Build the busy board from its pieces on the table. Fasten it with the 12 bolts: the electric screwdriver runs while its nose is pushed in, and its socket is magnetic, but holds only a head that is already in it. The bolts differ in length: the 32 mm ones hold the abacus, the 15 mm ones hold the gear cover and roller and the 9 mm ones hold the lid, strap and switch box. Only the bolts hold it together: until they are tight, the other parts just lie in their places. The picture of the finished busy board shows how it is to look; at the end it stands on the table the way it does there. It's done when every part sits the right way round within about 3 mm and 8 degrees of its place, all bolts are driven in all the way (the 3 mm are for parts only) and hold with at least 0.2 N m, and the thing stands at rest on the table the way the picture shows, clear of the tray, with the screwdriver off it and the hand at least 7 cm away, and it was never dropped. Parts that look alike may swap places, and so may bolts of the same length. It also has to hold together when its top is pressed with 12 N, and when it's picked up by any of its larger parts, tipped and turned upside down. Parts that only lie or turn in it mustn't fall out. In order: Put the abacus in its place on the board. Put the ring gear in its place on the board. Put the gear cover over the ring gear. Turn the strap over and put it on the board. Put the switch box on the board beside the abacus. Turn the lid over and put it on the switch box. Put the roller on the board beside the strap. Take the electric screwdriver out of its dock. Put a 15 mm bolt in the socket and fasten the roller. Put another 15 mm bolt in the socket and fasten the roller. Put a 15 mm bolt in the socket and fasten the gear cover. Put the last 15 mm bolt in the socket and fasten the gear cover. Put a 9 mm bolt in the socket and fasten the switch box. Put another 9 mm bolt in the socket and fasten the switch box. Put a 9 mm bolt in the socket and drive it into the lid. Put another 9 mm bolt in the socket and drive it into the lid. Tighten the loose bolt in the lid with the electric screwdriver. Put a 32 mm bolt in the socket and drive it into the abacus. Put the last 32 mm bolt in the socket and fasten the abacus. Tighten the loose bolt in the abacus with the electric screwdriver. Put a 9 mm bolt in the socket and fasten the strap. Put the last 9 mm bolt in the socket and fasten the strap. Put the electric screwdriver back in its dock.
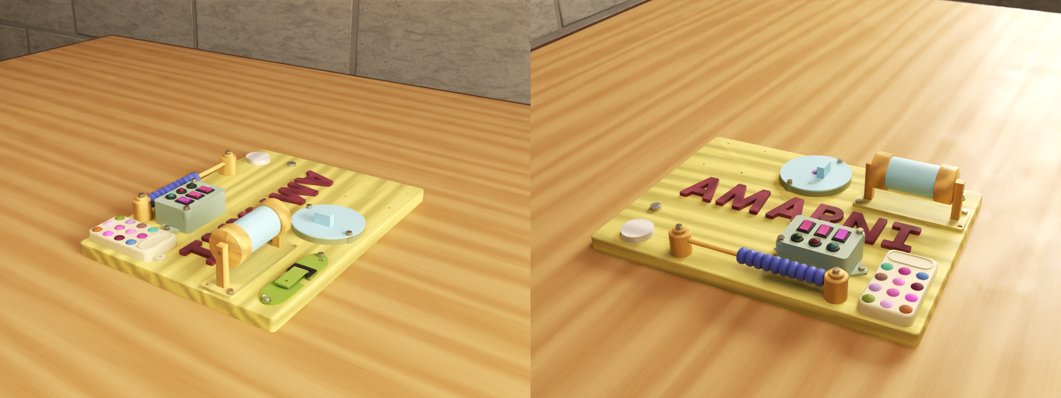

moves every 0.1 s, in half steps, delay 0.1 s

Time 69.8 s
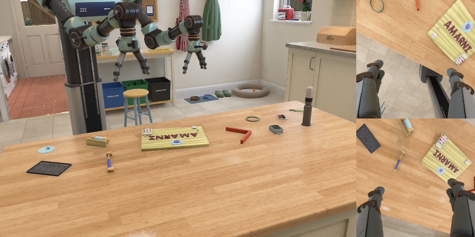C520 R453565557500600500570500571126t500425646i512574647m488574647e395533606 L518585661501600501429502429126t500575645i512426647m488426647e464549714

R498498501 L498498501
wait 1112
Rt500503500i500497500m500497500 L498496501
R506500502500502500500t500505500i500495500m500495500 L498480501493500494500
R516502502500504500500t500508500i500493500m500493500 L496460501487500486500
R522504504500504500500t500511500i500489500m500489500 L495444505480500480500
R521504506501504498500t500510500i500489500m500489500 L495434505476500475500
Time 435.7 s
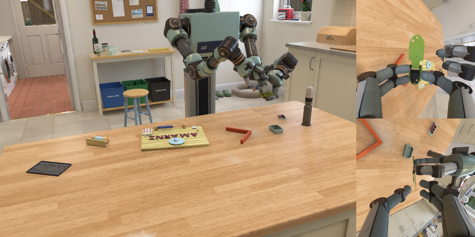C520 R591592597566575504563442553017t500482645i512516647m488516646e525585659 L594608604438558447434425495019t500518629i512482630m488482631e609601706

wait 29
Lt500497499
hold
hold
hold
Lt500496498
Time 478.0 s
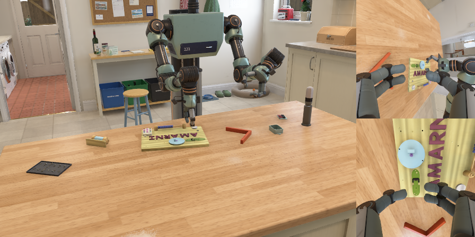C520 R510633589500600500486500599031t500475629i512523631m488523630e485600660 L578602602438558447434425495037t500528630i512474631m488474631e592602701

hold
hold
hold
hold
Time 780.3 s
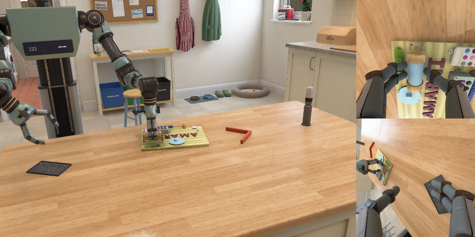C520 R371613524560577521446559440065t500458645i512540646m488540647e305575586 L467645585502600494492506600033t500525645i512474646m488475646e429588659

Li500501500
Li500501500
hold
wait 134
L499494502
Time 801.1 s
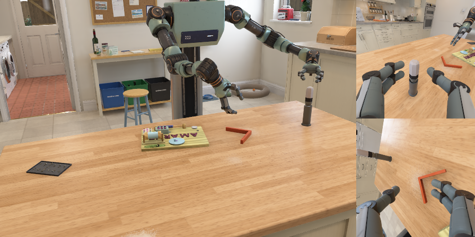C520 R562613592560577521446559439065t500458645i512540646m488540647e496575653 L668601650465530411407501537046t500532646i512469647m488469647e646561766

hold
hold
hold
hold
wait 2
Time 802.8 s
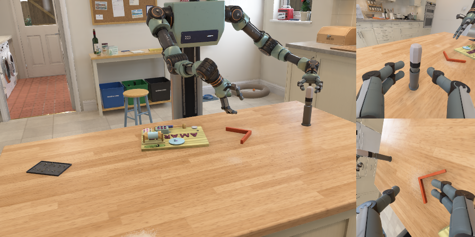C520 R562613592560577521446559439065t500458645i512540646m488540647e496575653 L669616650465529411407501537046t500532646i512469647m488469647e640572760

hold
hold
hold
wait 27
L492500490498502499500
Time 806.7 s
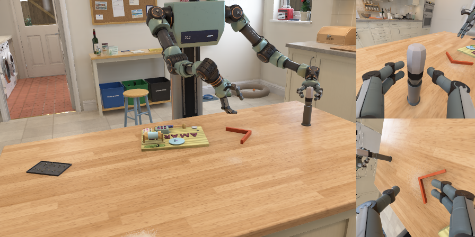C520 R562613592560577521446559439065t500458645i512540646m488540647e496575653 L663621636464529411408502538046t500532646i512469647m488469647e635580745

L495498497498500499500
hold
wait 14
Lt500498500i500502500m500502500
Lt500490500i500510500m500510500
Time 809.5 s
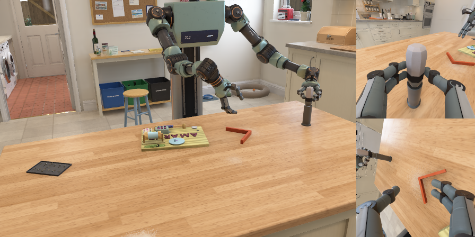C520 R562613592560577521446559439065t500458645i512540646m488540647e496575653 L662622635464528411408502538030t500524645i512477647m488477647e634580744

hold
hold
Lt500491498i500507498m500507498
Lt500482493i500515495m500514495
Lt500471487i500523491m500523491
Lt500468484i500526490m500526490
Li500526490
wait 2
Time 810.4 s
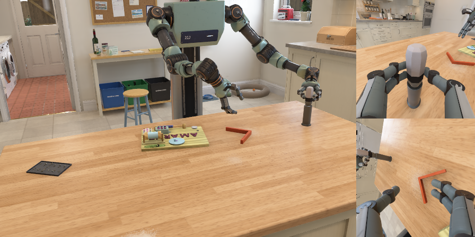C520 R562613592560577521446559439065t500458645i512540646m488540647e496575653 L662622635464528411408502538027t500522645i512478646m488478646e634580744

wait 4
L498490501
L498476501
L498456501
L497440503
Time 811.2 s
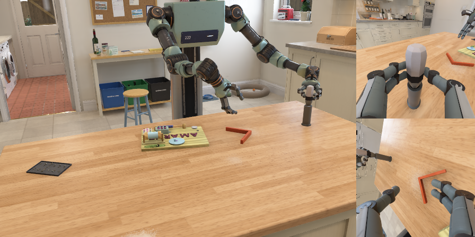C520 R563613592560577521446559439065t500458645i512540646m488540647e496575653 L662619635464528411408502538027t500522645i512477646m488478646e634580745

L497428503t500469484
L497420503
L496418501
L496424501
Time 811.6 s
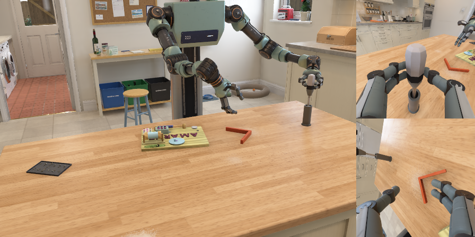C520 R562613592560577521446559439065t500458645i512540646m488540647e496575653 L662604635464529411408502538027t500522644i512477646m488477646e639575751

L497436503
L497448503
L496466501
hold
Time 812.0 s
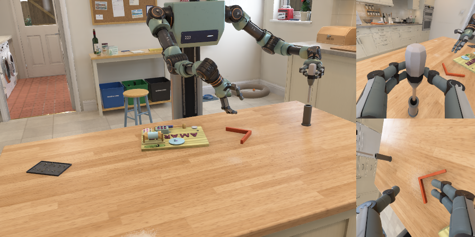C520 R562613592560577521446559439065t500458645i512540646m488540647e496575653 L662592635464529411408502538027t500522644i512477646m488477646e644568755

hold
hold
L497496503
hold
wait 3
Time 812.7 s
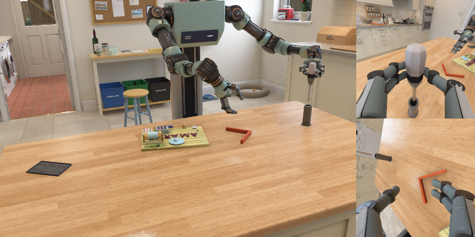C520 R562613592560577521446559439065t500458645i512540646m488540647e496575653 L662591635464528411408502538027t500522644i512477646m488477646e644568756

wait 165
Rt500499500i500501500m500501500
Rt500492502i500508502m500508502
Rt500482503i500518502m500518502
Rt500474501i500528500m500528500
Rt500477499i500522499m500522499
Ri500517498m500517498
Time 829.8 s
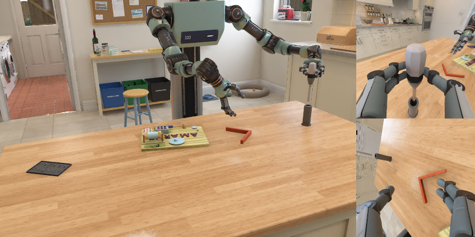C520 R562613592560577521446559439099t500441648i512557649m488557649e496575653 L662591635464528411408502538027t500522644i512477646m488477646e644568756

Rt500491498
hold
Rt500498499
hold
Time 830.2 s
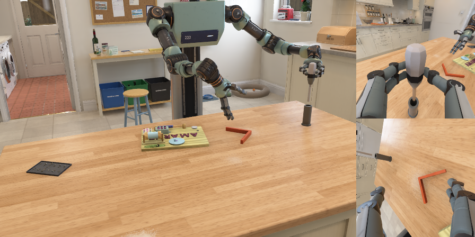C520 R562613592560577521446559439126t500425646i512574647m488574647e496575653 L662591635464528411408502538027t500522644i512477646m488477646e644568756

hold
hold
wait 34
R489500501498494501500t500505500i500495500m500495500 L489494501499502502500
R473504499492484508500 L473494501497504503500
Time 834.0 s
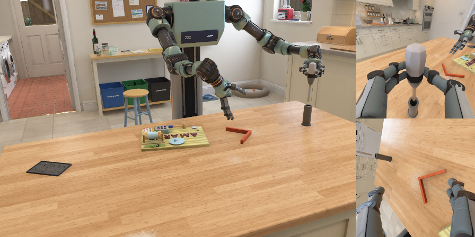C520 R562613592560577521447559439126t500425645i512574647m488574647e496575653 L662591635464528411408502539027t500522644i512477646m488477646e644568756

R453510496484472514500t500512500i500489500m500489500 L448492501494508507500
R438516494476460519500t500511500i500489500m500489500 L425492501493512512500
R429518494474452520500t500509500i500489500m500489500 L412490497490514514500
R427520493473448522500t500506499i500490499m500490499 L402490496490516516500
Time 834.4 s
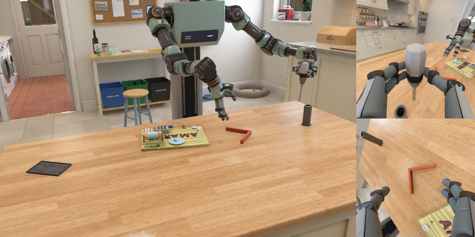C520 R552617590545586523458543420106t500438646i512561647m488561647e495574652 L650590634456522413411497545027t500522644i512477646m488477646e642570757

R427520493473450524500t500505500i500490500m500490500 L402492496490516516500
R429520495473450524500t500505500i500489500m500489500 L405492498490516516500
R429520495473450524500t500507500i500488497m500488497 L405492499490516516500
R427522495473450524500t500508500i500489494m500489494 L404492497490516516500
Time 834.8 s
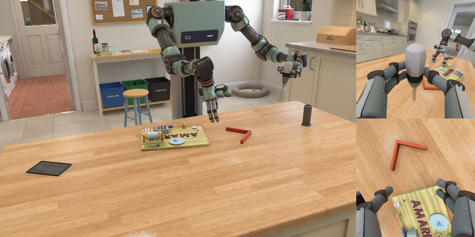C520 R537622588521596517487520403088t500444646i512549647m488549647e494575652 L629589633444509418417491555027t500521644i512477646m488477646e634579756

R425522494473450524500t500509500i500487487m500488487 L402490496489516518500
R426522497473452524500t500508498i500488487m500488487 L402490496490516516500
R433520496476454520500t500508494i500489490m500489490 L398490495490518516500
R451516499481464516500t500509491i500490495m500490495 L400492496490516516500
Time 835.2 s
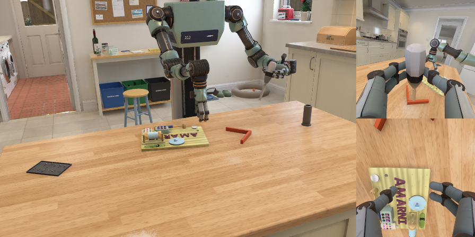C520 R521627587501600501522500402060t500455645i512532633m488532634e492582659 L607587632434495425426486566027t500521644i512477646m488477646e622588752

R467510499487478511500t500510487i500491498m500491498 L403492499490516516500
R485504500t500511489i500487500m500487500 L409492500490516516500
R496500501499498502500t500509493i500490500 L424490498491512512500
Rt500507497i500495500m500495500 L445492498494510509500
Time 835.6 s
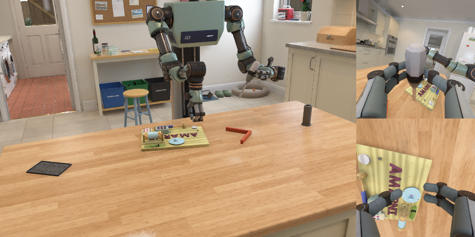C520 R515629586495600493535495407035t500468631i512520631m488520631e490586664 L586586632428480434436483575027t500521644i512477646m488477646e606597746

Rt500506499i500497499m500497499 L467492499497506505500
Rt500505500i500498500 L485494502
Rt500507500
Rt500506500i500499500m500499500
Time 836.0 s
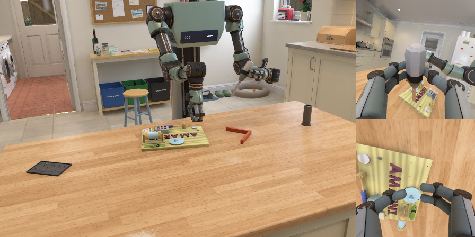C520 R515629586495600493536495407024t500475629i512515631m488516630e490586664 L580585631426477437439482577027t500521644i512477646m488477646e598599743

Rt500506500 L499498502
Rt500505500
Rt500502499i500498499m500498499
Rt500504497i500496498m500495498
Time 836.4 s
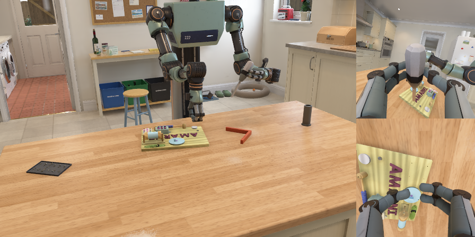C520 R515629586495600493536495407016t500482630i512515631m488515630e490586664 L580585631426477437439482577027t500521644i512477646m488477646e598599743

Rt500505497i500495498m500494498
Rt500501501i500502501m500501501 B500498500
B500492500
B500484500
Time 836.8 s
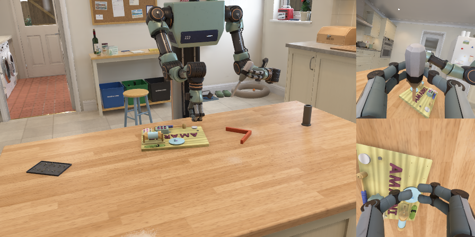C520 R515629586494600493536495407010t500485628i512512630m488512629e490586664 L580585631426477437439482577027t500521644i512477646m488477646e598599743

B500477500
Lt500470485 B500471500
B500463499
B500457499
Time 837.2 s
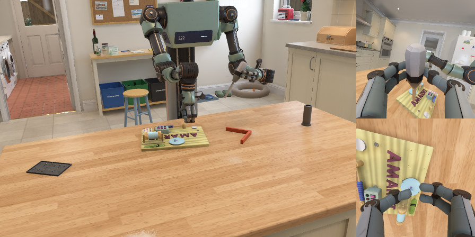C520 R505629583494600493536495407014t500484629i512515631m488514630e481586661 L569585628426477437439482577027t500521644i512477646m488477646e589599740

B500452500
B500446500
B500443499
B500437499
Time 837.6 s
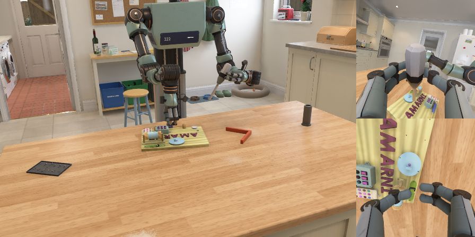C520 R484629575494600493535495407014t500484629i512515631m488514630e461586654 L549585620426477437439482578027t500521644i512477646m488477646e570599733

R496498501 B500435499
B500431499
B500429499
B500430499
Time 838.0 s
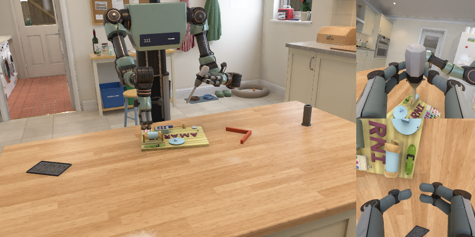C520 R456629566494600493535495406014t500484629i512515631m488514630e434586645 L521585610426477437440482578027t500521644i512477646m488477646e543599723

B500428499
B500429500
B500430500
B500432499
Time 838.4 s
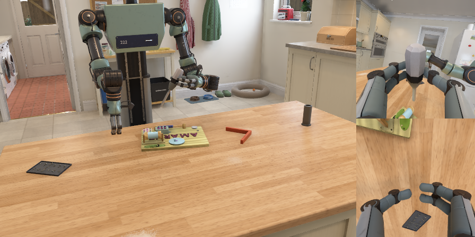C520 R426629555495600493535495406014t500484629i512515631m488514630e404586635 L491585600426477437440483578027t500521644i512477646m488477646e513599713

B500435499
B500438499
B500443499
B500445500
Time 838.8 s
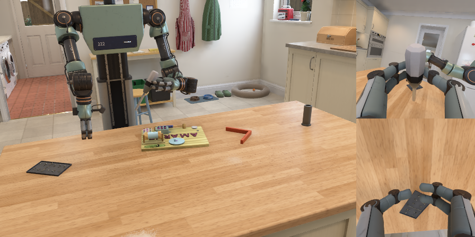C520 R398629546495600493535495406014t500484629i512515631m488514630e377586625 L463585590425477437440483578027t500521644i512477646m488477646e486599703

B501452500
B501456499
B500464499
B500469500
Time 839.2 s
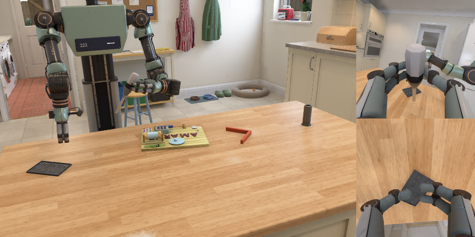C520 R379629539495600493534495406014t500484629i512515631m488514630e356586618 L444585583425477438440483578027t500521644i512477646m488477646e466599696

B500478500
B500484500
B500491500
hold
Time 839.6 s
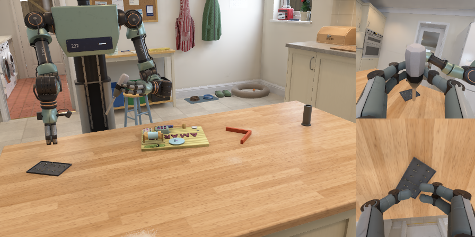C520 R370629536495600493535495406014t500484629i512515631m488514630e346586615 L435585580425477438440483578027t500521644i512477646m488477646e455599692

hold
hold
hold
hold
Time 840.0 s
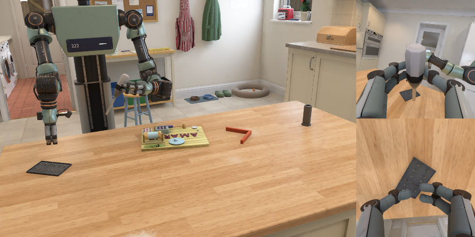C520 R370629536494600493535495406014t500484629i512515631m488514630e345586614 L436585581425477438440482578027t500521644i512477646m488477646e455599692

hold
hold
hold
hold
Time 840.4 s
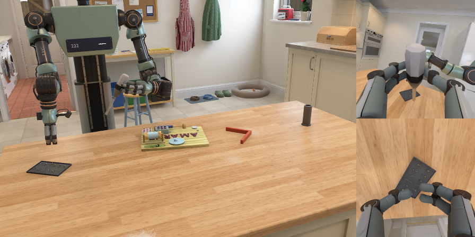C520 R370629536494600493535495406014t500484629i512515631m488514630e345586614 L435585580425477438440483578027t500521644i512477646m488477646e455599692

hold
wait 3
R499500502
R498512501
R498526499
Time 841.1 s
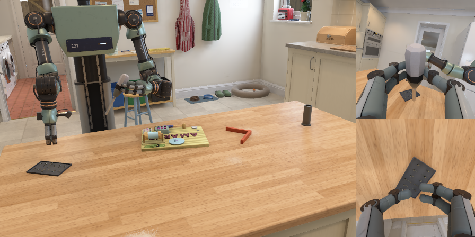C520 R370629536494600493535495406014t500484629i512515631m488514630e345586614 L435585580425477438440483578027t500521644i512477646m488477646e455599692

R498542499
R496554499
R496560499498498499500
R497556497
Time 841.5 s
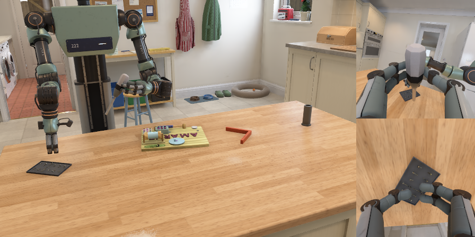C520 R370640535494600493535496406014t500484629i512515631m488514630e344586615 L435585580425477438440482578027t500521644i512477646m488477646e455599692

R498544499
R498528499
R499512502
R499502502
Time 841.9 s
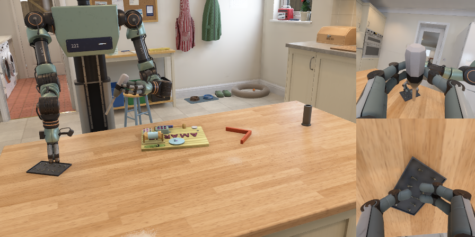C520 R370649535494600493535495407014t500484629i512515631m488514630e344586614 L435585580425477438440482578027t500521644i512477646m488477646e455599692

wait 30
Li500527489
hold
hold
hold
hold
hold
hold
hold
hold
hold
hold
hold
hold
hold
Lm500526489
hold
hold
hold
hold
hold
hold
hold
hold
hold
hold
hold
hold
hold
R499500502
R503510505t500502499i500498499m500498499
R508522508t500505498i500496498m500496498
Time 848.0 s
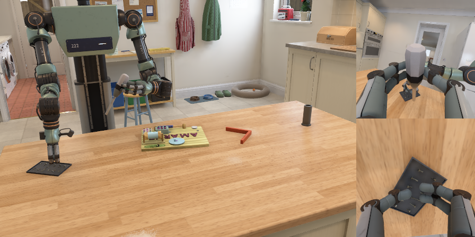C520 R370649535495600492535495407014t500484629i512515631m488514630e344586614 L435585580425477438440483578027t500521644i512477646m488477646e455599692

R506526508t500507497i500495498m500495498
R502520507i500496498
R499510504t500497502i500501502m500502502
Ri500502502m500503502
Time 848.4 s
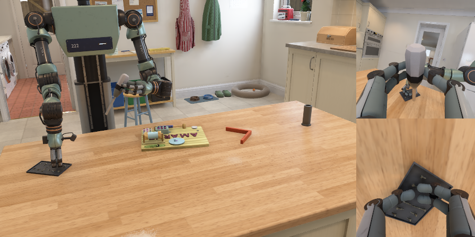C520 R371654536495600493535495407003t500490627i512511629m488510629e345586615 L435585580425477438440482578027t500521644i512477646m488477646e455599692

hold
hold
Ri500501500
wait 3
R499502502
